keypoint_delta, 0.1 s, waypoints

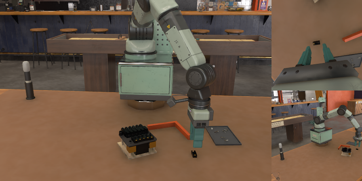R 201 443 790, 0 100 0, -1 0 100, 40. Camera 502, 0 32 95, 100 0 0

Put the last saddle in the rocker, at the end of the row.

R489527500501500500499501500
